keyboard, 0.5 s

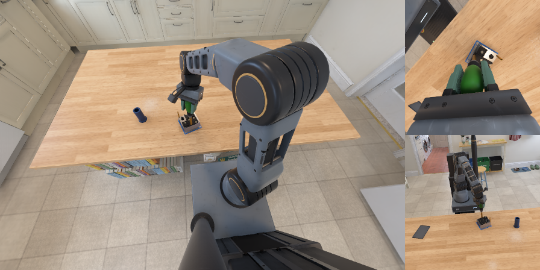R -59 471 386, -12 96 -24, -91 -1 42, 34. Base. Camera 654, 0 88 47, 100 0 0

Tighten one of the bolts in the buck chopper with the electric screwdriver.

> f2 x34
